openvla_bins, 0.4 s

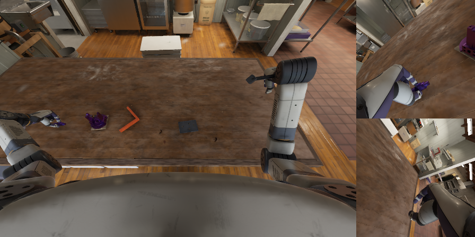R 410 -141 548, 39 44 81, 15 -89 42, 12, tips 15 28 125, 15 66 126, 6 44 74, -10 40 66, -21 39 60. L -713 30 706, 2 55 84, 7 83 -55, 1, tips 16 -34 124, 17 -56 125, 7 -44 65, -10 -43 57, -22 -41 52. Base. Head 0 58. Camera 657, 0 -53 -85

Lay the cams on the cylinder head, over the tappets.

128 128 128 128 128 128 32 128 128 128 128 128 128 128 128 128 128 128 128 128 128 128 180 104 104 100 126 119 0 128 128 128 128 128 128 128 128 128 128 128 128 128 128 128 128 128 128 128 128
